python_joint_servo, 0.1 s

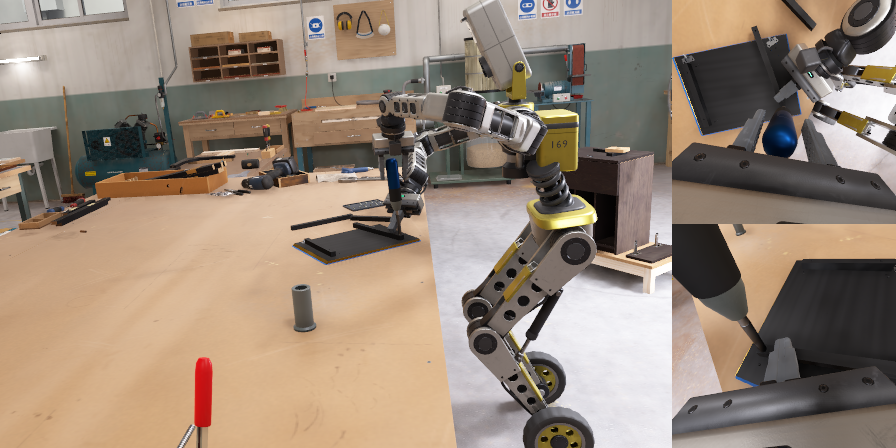R joints 73 18 -100 105 -150 34 51, 417 140 37, 36 74 -57, 90 -44 0, 0. L joints 120 53 -106 112 -66 77 -22, 403 164 203, 6 -24 -97, -98 -19 -1, 52. Torso joints 307. Base. Camera 317 1846 521, 15 -95 -26, -99 -13 -8
right.servo_j([1.279, 0.312, -1.754, 1.832, -2.621, 0.597, 0.892])
right.gripper.move(0.000)
left.servo_j([2.091, 0.922, -1.851, 1.963, -1.148, 1.342, -0.386])
left.gripper.move(0.052)
torso.move(0.307)
base.move(0.000, 0.000, 0.000)

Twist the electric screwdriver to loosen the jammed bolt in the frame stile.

right.servo_j([1.277, 0.293, -1.786, 1.797, -2.588, 0.606, 0.882])
left.servo_j([2.115, 0.826, -1.874, 1.925, -1.170, 1.441, -0.340])
torso.move(0.306)
